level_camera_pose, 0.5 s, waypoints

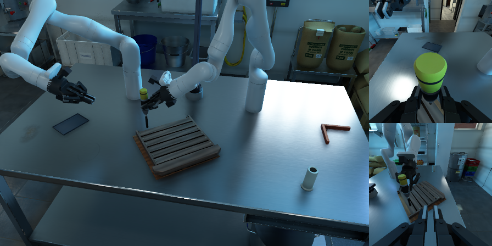R -382 640 984, 91 38 -17, -18 0 -98, 11. L -162 722 1067, -79 58 17, 21 0 98, 31. Camera 914, 0 61 79, 100 0 0
R405660496591538483482500402011 L459680517421558517521500598031

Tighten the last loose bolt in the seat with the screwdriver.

L451684513419558509510500599000
